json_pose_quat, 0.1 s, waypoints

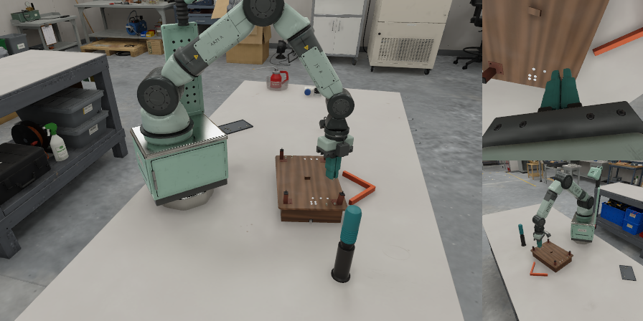R 303 379 134, 8 -2 -100, 10 99 -2, 6. Camera 920 -245 697, -76 39 -52, 46 89 -2
{"arm": {"position": [0.303, 0.379, 0.134], "rotation": [0.039, 0.051, 0.998, -0.010], "gripper": 0.006}}

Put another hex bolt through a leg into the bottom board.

{"arm": {"position": [0.338, 0.377, 0.093], "rotation": [0.091, 0.094, 0.991, -0.018], "gripper": 0.000}}
